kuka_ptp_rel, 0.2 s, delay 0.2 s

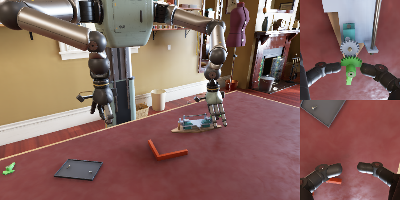R joints 83 58 -106 115 -71 -13 -34, 423 -292 904, -1 0 -100, -100 0 1, 23, tips 0 -21 129, 23 101 131, 0 19 130, -23 101 131. L joints 72 33 -101 82 -71 -18 109, 536 237 822, 4 13 -99, -86 50 3, 30, tips 0 26 130, 23 -89 140, 0 -22 130, -23 -89 140. Torso joints 828. Base. Camera 1122 -517 1256, -79 50 -35, 54 84 -2

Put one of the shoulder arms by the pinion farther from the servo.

R: GRIP(22.9)
L: PTP_REL {A1 -0.29, A2 0.34, A3 0.73, A4 -1.12, A5 0.33, A6 2.29, A7 -1.16}
L: GRIP(15.1)
